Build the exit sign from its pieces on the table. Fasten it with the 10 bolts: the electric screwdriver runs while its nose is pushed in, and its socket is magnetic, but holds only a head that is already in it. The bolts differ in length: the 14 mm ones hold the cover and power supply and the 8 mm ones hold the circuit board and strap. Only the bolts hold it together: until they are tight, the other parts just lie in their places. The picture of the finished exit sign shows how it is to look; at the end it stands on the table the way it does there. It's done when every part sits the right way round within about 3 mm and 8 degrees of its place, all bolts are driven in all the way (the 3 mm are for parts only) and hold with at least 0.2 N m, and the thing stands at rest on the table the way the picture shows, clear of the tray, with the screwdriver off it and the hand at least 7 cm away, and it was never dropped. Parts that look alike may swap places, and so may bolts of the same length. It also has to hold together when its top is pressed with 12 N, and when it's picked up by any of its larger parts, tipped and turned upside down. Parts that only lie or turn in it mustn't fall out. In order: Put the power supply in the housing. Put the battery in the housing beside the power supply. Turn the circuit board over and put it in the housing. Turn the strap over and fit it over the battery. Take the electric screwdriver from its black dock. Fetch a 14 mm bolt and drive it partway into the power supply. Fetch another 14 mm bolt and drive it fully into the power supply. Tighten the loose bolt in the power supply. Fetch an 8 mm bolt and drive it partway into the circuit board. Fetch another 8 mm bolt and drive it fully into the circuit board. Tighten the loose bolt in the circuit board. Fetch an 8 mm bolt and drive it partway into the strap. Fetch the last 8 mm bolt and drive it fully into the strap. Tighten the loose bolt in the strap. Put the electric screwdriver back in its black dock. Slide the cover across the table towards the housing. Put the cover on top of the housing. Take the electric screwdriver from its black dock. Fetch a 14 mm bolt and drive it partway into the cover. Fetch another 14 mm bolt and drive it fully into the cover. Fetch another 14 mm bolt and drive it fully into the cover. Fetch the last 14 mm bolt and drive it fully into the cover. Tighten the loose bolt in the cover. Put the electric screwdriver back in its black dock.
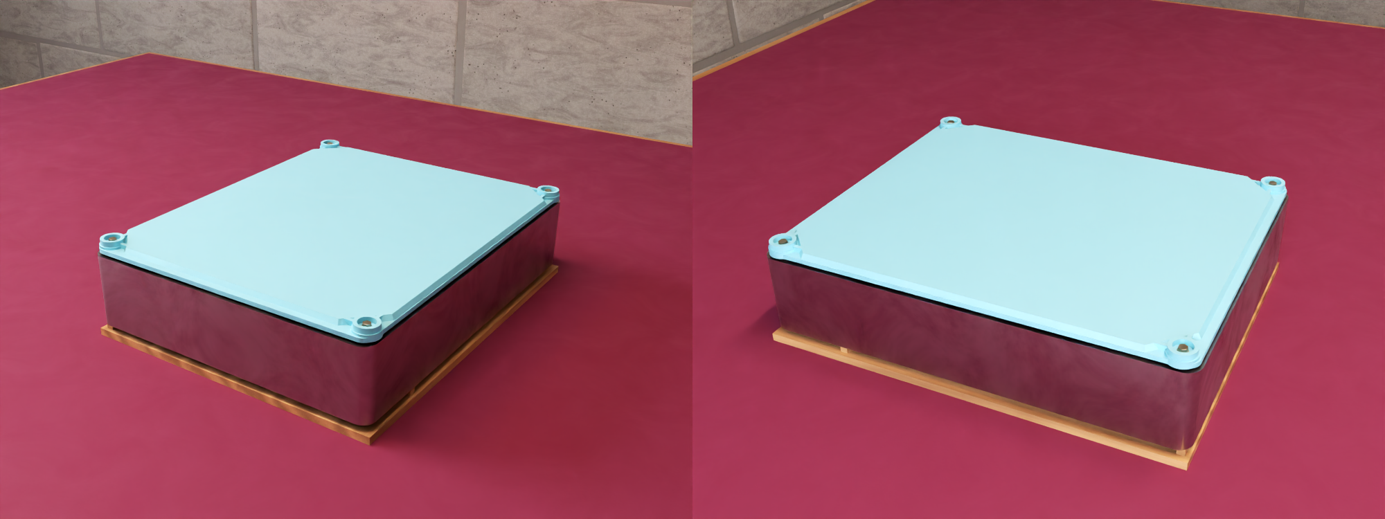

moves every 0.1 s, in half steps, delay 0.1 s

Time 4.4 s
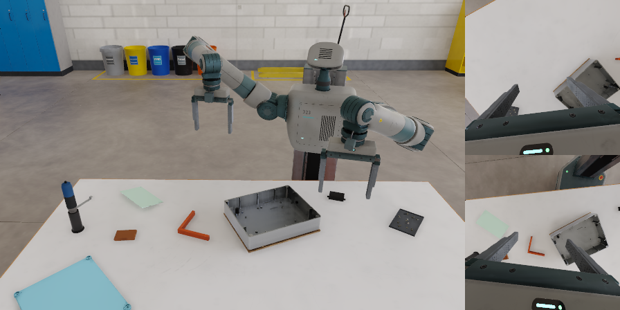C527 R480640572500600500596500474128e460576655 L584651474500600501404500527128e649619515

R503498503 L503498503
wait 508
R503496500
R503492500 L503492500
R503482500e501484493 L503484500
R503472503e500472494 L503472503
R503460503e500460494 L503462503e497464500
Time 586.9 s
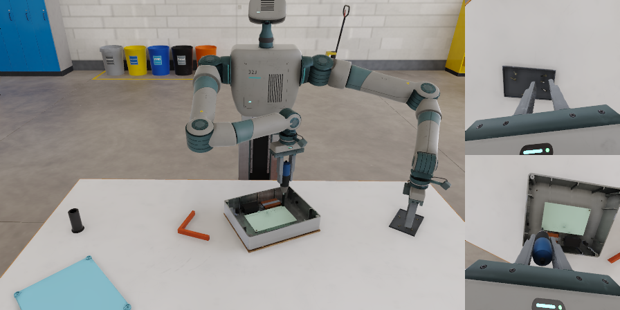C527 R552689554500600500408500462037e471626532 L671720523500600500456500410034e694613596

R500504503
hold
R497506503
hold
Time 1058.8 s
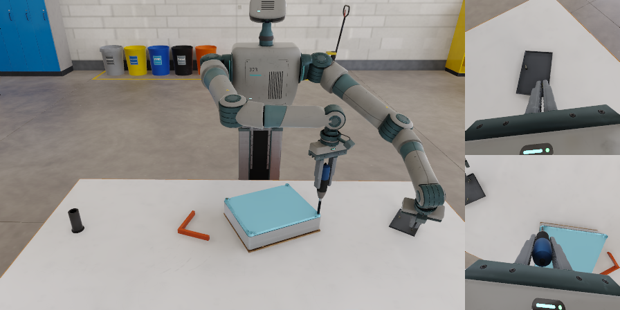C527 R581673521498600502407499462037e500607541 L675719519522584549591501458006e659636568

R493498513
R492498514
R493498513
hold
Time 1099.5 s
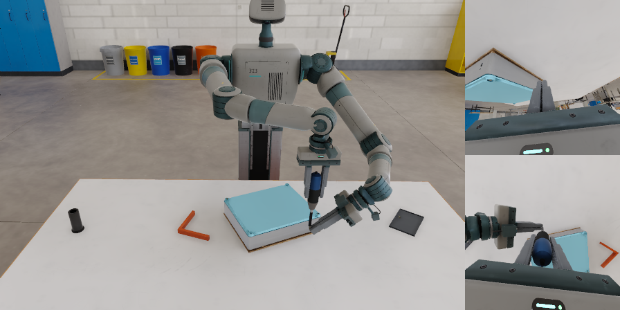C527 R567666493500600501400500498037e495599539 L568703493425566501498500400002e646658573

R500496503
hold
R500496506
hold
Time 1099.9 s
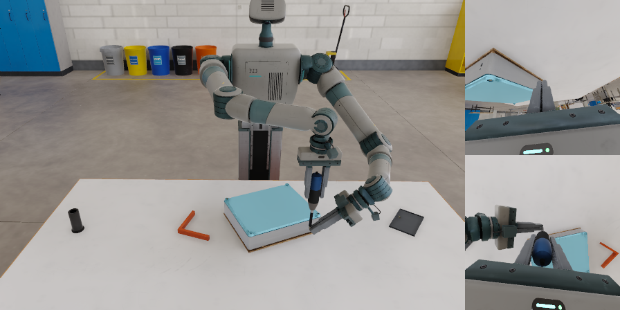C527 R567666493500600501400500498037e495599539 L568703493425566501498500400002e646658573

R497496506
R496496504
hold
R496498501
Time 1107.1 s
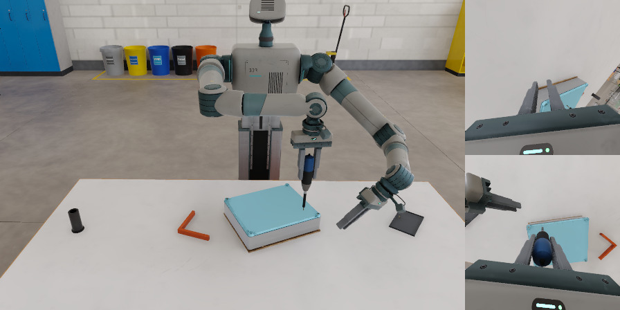C527 R565661516500600501401500488037e483596537 L598706502439579502431449448029e662652582

R491498561501492499500 L560504531455566486500
R492498562503492500500 L560504531456568485500
R493496561501492501500 L561504532456568485500
R492498559500492500500 L560504534459570485500
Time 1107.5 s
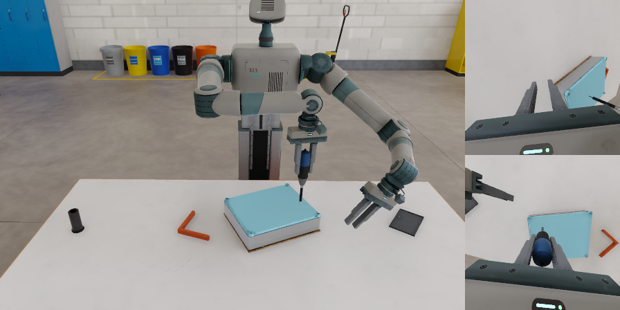C527 R563662526500600501401500483037e479597537 L608707507447585502415447493029e669650587

R491498561500492500500 L561502532460570486500
R491498564500492500500 L560502531463572486500
R491498564 L557502531463572486500
R493498564500494500500 L560504531465574485500
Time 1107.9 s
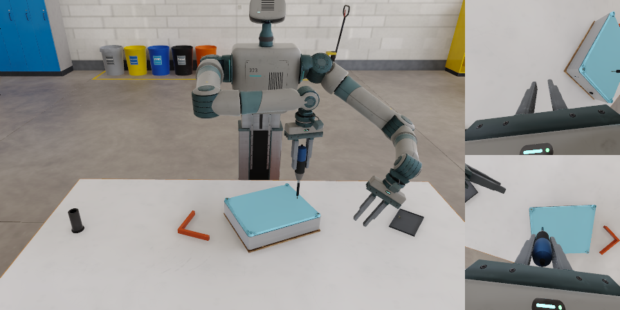C527 R562662536500600501402500479037e477597537 L619708512455589502418458540029e674646592

R493498561500492500500 L560506531466574486500
R493498561501492499500 L561506529469574486500
R493498561503492500500 L561504529470574485500
R492496562503492500500 L560502531470576485500
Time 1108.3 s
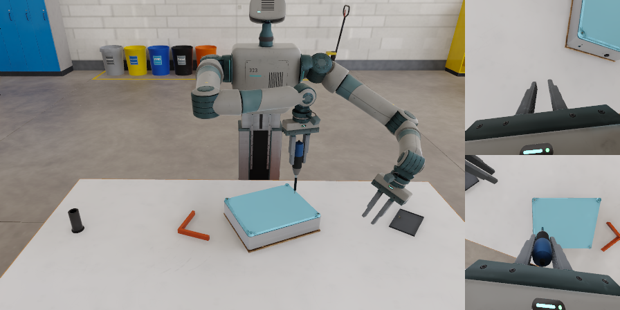C527 R561662546500600501403500475037e477598537 L629709517463593501441475577029e679643597

R492496562500492500500 L560502531473576485500
R492496562500492500500 L558504532476576485500
R492498562500492500500 L560504531477578486500
R491498561500492500500 L560504531479578485500
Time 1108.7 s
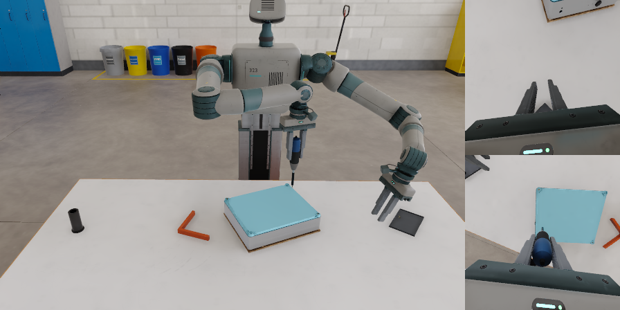C527 R560662556500600501404500470037e477598537 L640710522472596501480493598029e684639601

R491496561500492500500 L560504531480578486500
R491496558500492500500 L560504531482578485500
R491496558 L561504529484580485500
R492498554501494501500 L562502528484580485500
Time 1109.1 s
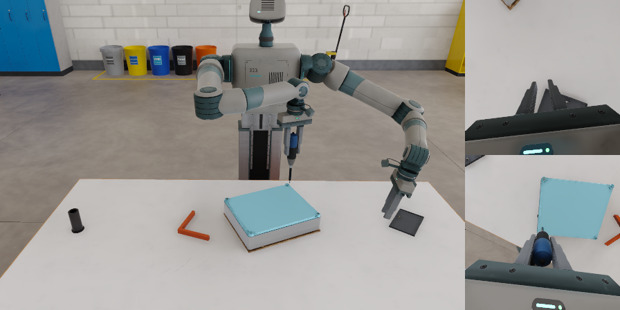C527 R559662566500600501406500466037e479599537 L650712527480598501525505597029e688635606

R493500550501494501500 L562502528487580485500
R495502540500494500500 L562502531490580485500
R495504531500496500500 L561502532491580486500
R496506518 L561500532493580484500
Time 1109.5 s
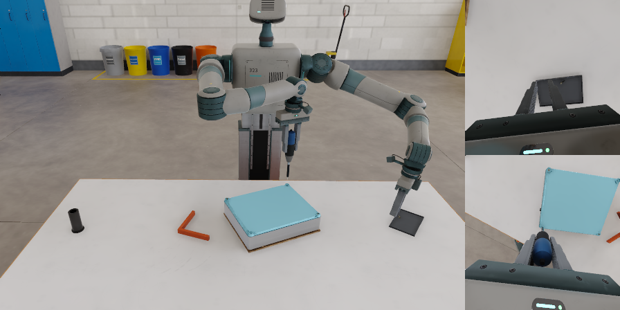C527 R558663573500600501407500463037e481599537 L661713531489599501567507574029e692630611

R497508511 L557502531494578486500
R499506507 L545512525496568487500
R499504504 L533524518497556489500
R497502503 L517530508499536493500
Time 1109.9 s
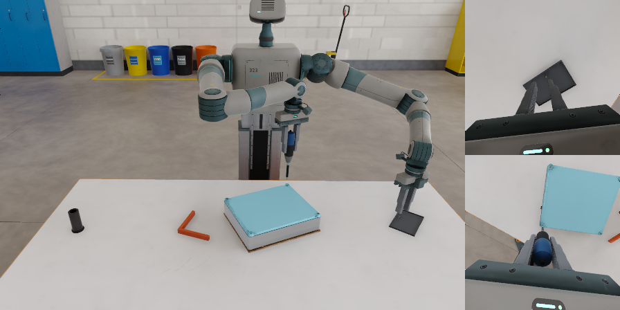C527 R558665575499600501407500462037e482601537 L670714536497600500592503539029e695626615

R499502501 L507528504
L500520503e494506492
R499500501 L497512503
hold
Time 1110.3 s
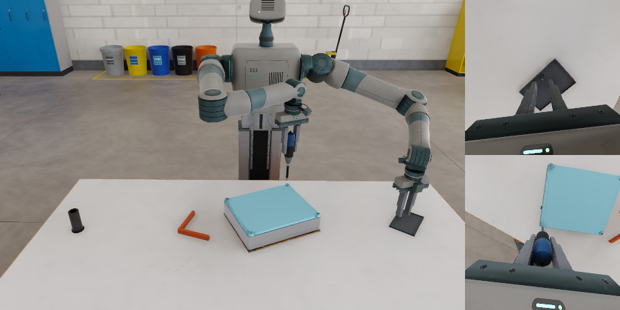C527 R558666575499600501407500462037e482601537 L672719536499600500596501528029e694627615

hold
hold
hold
hold
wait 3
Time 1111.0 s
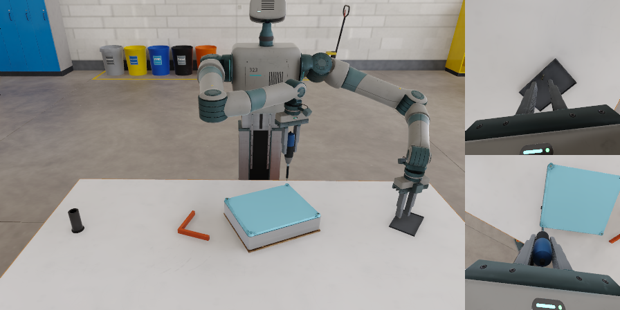C527 R558666575499600501407500462037e482601537 L672719536499600500596501528029e694627615

hold
hold
hold
hold
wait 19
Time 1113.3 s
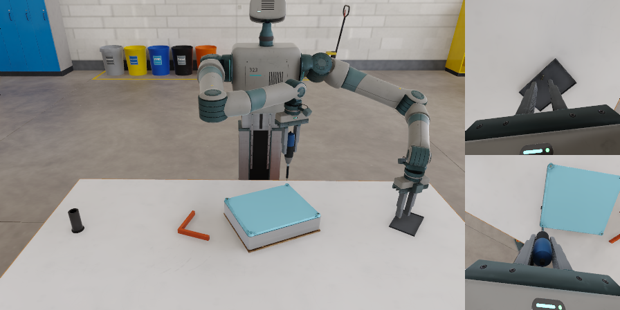C527 R558666575499600501407500462037e482601537 L672719536499600500596501528029e694627615

hold
hold
hold
hold
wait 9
